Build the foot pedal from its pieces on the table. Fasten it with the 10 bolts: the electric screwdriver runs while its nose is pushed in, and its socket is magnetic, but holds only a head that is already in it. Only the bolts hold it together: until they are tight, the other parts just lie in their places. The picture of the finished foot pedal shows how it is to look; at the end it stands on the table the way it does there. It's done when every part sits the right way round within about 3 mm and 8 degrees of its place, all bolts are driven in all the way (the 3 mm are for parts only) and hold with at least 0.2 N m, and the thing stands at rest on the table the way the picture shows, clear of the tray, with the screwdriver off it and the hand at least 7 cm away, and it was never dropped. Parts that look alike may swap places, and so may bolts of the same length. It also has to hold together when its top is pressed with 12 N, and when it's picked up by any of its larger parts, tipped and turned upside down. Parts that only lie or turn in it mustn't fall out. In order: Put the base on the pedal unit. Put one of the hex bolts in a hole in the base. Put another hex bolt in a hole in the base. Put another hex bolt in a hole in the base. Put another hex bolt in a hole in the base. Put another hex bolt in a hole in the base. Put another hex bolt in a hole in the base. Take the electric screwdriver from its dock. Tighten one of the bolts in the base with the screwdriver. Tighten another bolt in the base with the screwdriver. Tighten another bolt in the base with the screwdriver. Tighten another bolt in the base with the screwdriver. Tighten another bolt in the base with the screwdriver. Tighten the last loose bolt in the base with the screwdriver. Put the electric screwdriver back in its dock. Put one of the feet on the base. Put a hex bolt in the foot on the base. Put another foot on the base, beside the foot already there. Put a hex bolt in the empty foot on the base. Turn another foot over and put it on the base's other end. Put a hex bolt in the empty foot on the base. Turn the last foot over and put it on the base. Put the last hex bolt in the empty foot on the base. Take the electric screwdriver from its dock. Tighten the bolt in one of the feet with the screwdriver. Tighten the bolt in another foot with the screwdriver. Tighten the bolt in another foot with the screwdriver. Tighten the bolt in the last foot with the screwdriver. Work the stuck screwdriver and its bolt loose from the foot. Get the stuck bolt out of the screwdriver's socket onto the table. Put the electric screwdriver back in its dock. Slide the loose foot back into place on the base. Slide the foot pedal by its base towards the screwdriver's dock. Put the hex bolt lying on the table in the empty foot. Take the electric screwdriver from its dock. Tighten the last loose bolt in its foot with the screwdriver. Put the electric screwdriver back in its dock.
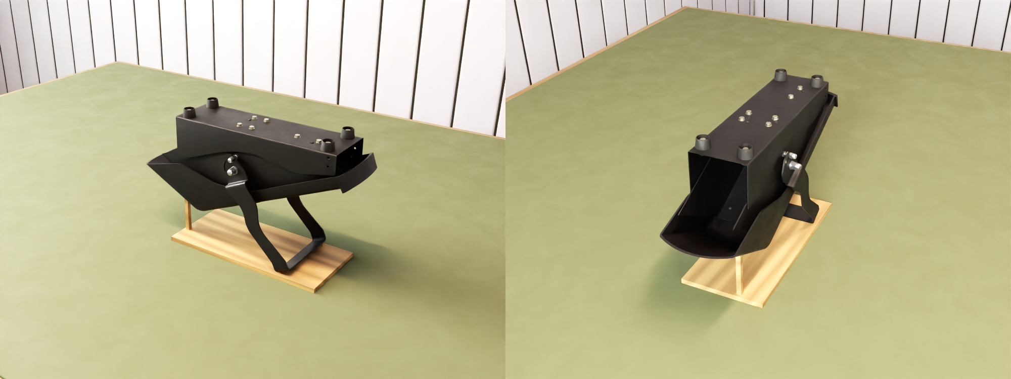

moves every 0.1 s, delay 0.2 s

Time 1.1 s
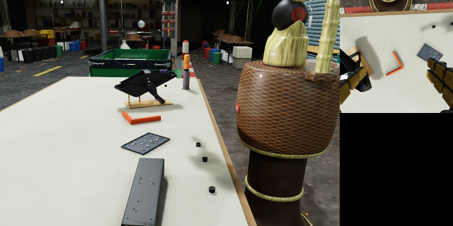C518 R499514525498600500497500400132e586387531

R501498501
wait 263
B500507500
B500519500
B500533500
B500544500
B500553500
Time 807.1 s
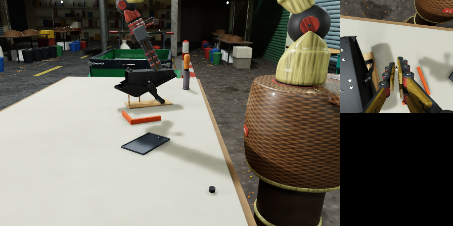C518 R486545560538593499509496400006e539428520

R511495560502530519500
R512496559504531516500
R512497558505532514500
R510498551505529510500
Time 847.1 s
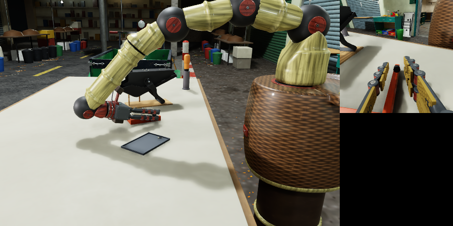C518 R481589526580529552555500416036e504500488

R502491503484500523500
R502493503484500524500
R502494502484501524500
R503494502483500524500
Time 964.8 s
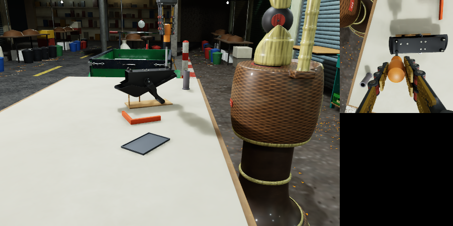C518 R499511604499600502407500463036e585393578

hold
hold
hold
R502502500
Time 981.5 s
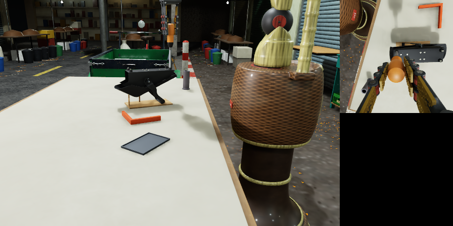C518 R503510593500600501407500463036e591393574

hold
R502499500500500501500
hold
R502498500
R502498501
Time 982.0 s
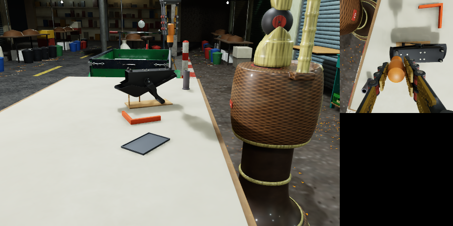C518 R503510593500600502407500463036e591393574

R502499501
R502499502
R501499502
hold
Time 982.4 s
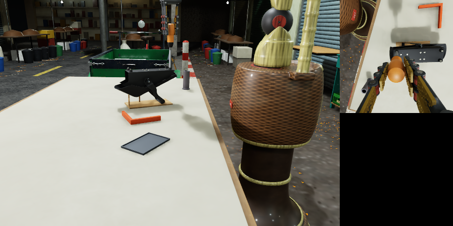C518 R503510593499600501407500463036e592392574

R500498501
hold
R500499500
hold
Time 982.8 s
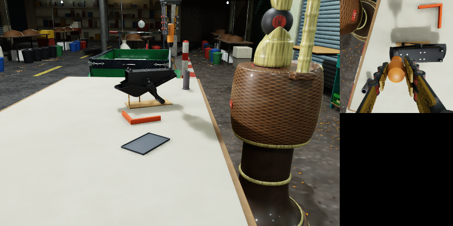C518 R503510593499600501407500463036e591393574

R500498500
R500498500
hold
R500499500
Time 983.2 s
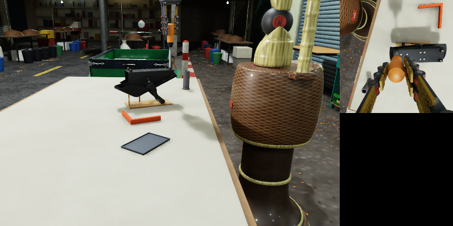C518 R503510593500600501407500463036e591393574

hold
hold
hold
hold
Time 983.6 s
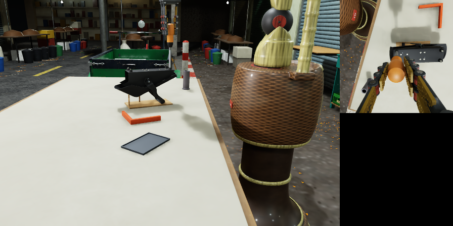C518 R502510593500600502407501463036e591393574

hold
hold
hold
hold
hold
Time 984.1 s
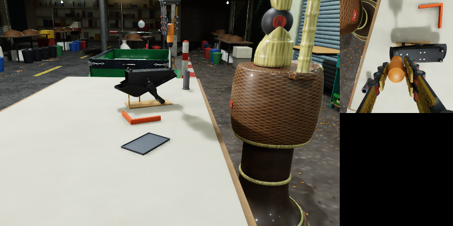C518 R502510593500600502407501463036e590393574

hold
R503501500
R503502501
hold
R502501501
R501502500
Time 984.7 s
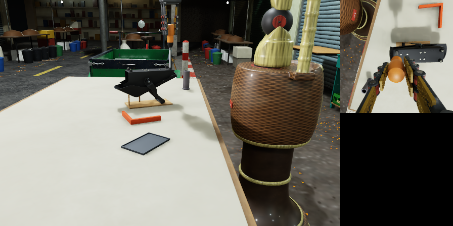C518 R503511593500600502407500463036e591393574

R502503500
hold
hold
hold
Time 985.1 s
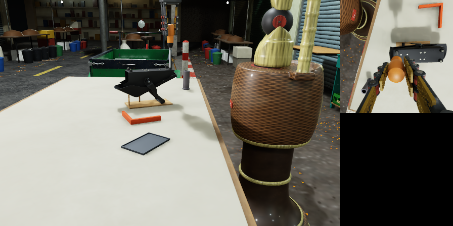C518 R503511593500600502407500463036e591393574

hold
R501503501
hold
hold
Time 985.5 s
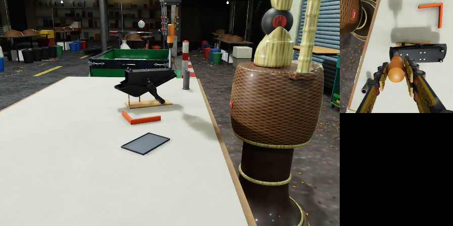C518 R503511593499600502407500463036e591393574

R502502500
hold
R502503500
hold
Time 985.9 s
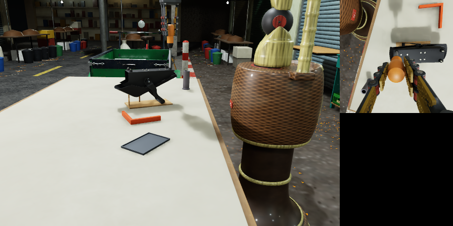C518 R503511593500600501407500463036e590393574

hold
hold
hold
hold
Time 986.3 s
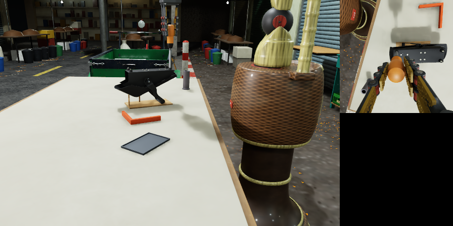C518 R503512593500600502407500463036e590393574

hold
hold
hold
hold
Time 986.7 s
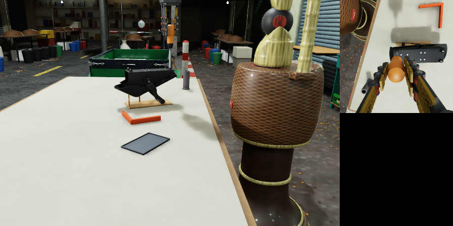C518 R503512593500600502407500463036e590393574

R502503501
hold
hold
R502502500
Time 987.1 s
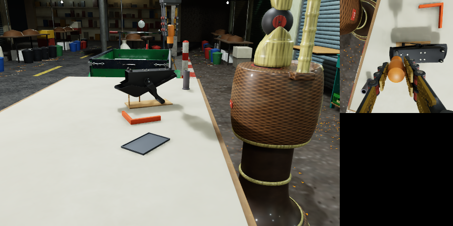C518 R503512593500600502407500463036e590393574

hold
R502503500
hold
hold
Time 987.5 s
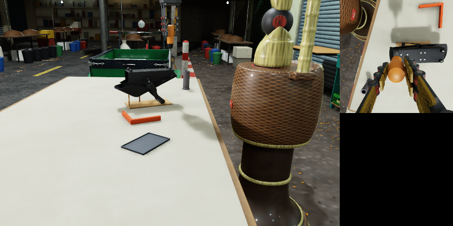C518 R503512593500600502407500463036e590393574

hold
hold
hold
R502503501
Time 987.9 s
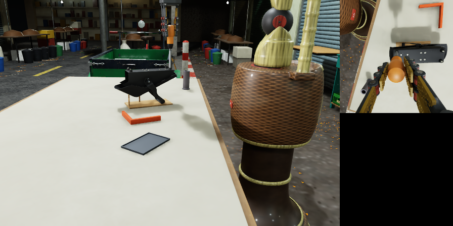C518 R503512593500600502407500463036e590393574

hold
hold
hold
R502503500
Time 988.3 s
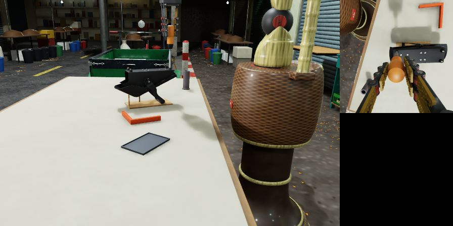C518 R503512593500600501407500463036e590393574

hold
hold
hold
hold
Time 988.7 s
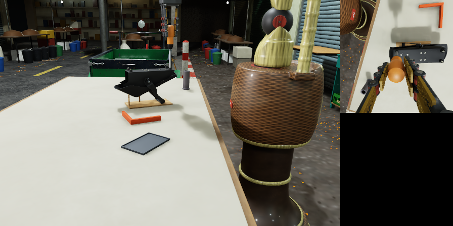C518 R503513593500600502407500463036e590393574

hold
hold
hold
hold
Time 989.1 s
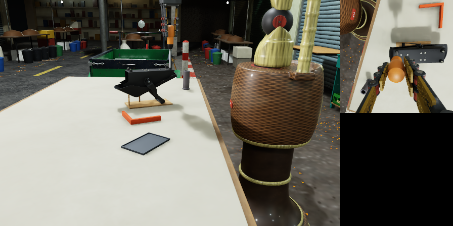C518 R503513593500600502407500462036e590393574

Re500506500
hold
hold
hold
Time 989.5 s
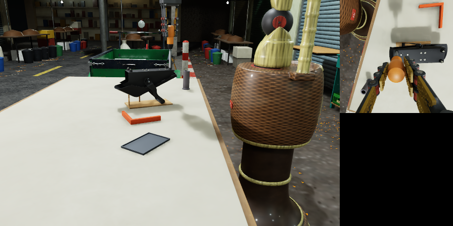C518 R503513593500600502407500463036e590393574

hold
hold
hold
hold
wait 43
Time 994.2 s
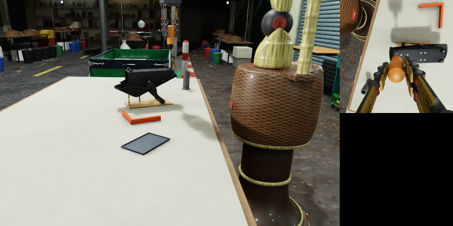C518 R503513593500600502407500463036e591394574

hold
R502499500
R502494500
R502490500
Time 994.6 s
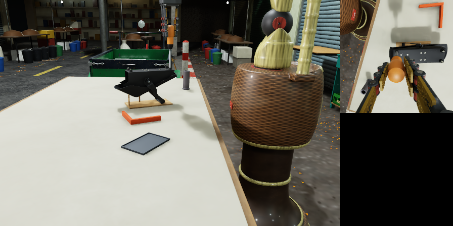C518 R503513593500600502407500463036e591394574

R502490501
R499487500
R494488500
R484488500
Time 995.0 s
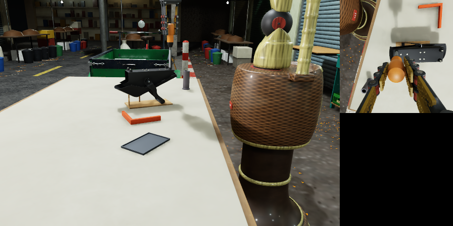C518 R503510593499600502407500463036e592394573

R473489499
R462491498
R454493496
R449494496
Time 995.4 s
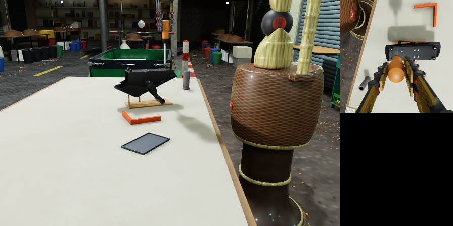C518 R495506592500600502407500463036e588394574

R447496497
R448497498
R449498499
R453499498
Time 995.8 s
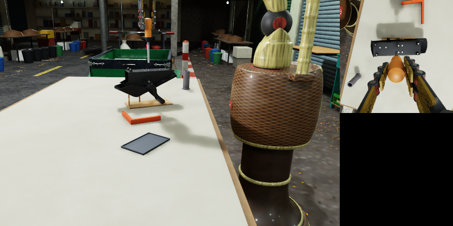C518 R474505591500600502407501463036e571400576

R458501498
R468502499
R481504500
R492502500
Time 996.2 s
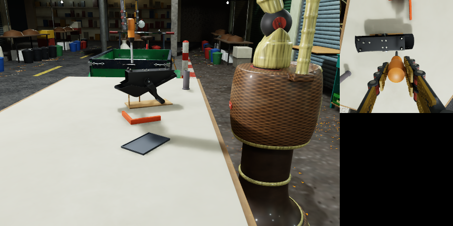C518 R455506590500600502407501463036e555408577

R499499500
hold
hold
hold
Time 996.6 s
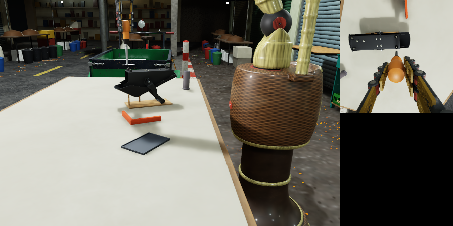C518 R451507590499600502407500463036e550411577

hold
hold
hold
hold
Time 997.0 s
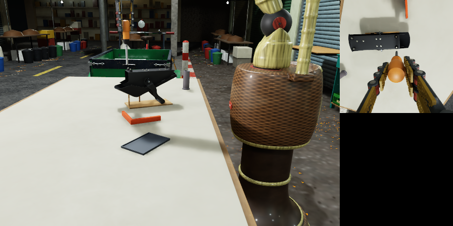C518 R451507590499600502407500463036e550412577

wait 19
R502498500
R503498498
R503498495
R504499493
R505500492
R505500493
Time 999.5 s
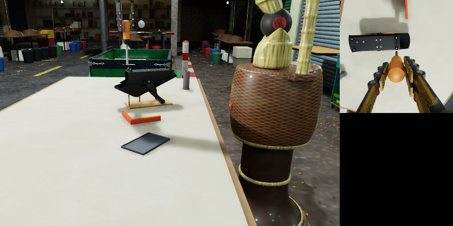C518 R451507589499600502407500463036e551411577

R504499495
R502499498
hold
hold
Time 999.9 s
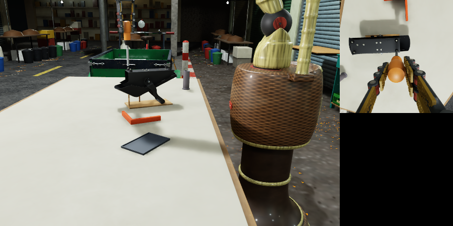C518 R453508586499600502407500463036e552411575

hold
hold
R502497500
hold
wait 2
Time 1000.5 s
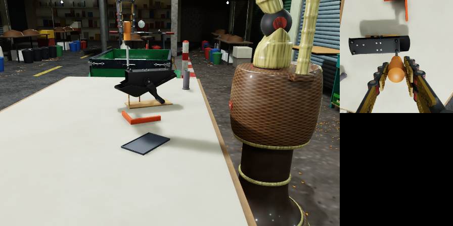C518 R453508586499600502407500463036e552411575

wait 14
R502498501
R501499501
R501500501
R501500500
R502500500
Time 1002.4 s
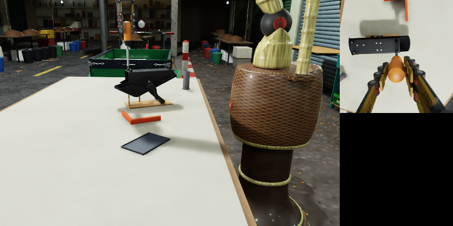C518 R453509586499600502407500463036e552411575

R502499500
R501499501
R501499501
hold
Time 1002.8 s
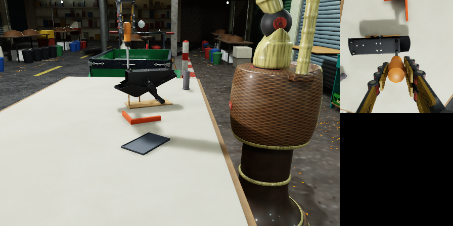C518 R453510586499600502407500463036e551411575

R501499500
hold
hold
hold
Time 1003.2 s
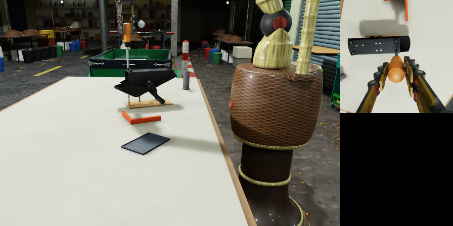C518 R452510586499600502407500463036e551411575

hold
hold
hold
R501496501500500501500
